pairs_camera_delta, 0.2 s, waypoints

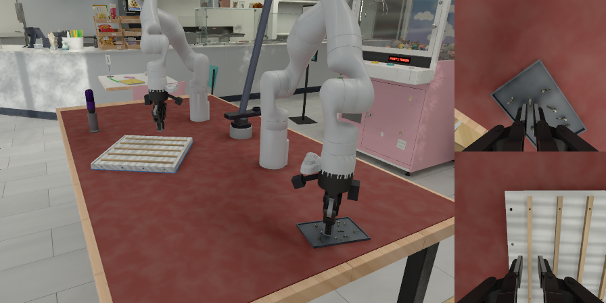R -270 -110 1376, 0 93 37, -10 37 -92, 24. L 243 173 812, 0 93 36, 37 -34 86, 9. Camera 489, 0 -93 -36

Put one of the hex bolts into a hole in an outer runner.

L: position x=-1 y=+3 z=+1 rotation rx=-0.1 ry=+0.1 rz=+0.0 grip=+1
